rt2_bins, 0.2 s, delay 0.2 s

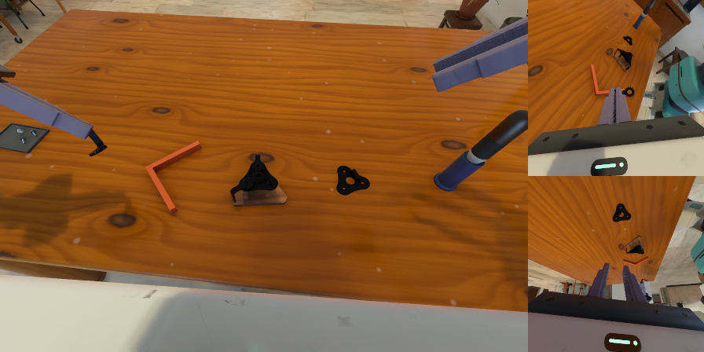R 446 -221 264, 20 67 -71, -91 40 12, 32. L 403 328 164, -3 -75 -66, -72 -45 54, 3. Base. Head 4 57. Camera 140 5 455, 54 3 -84, 6 -100 0

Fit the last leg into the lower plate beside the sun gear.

0 130 148 130 155 140 119 191 137 99 138 112 169 161 255 128 128 128 128 128
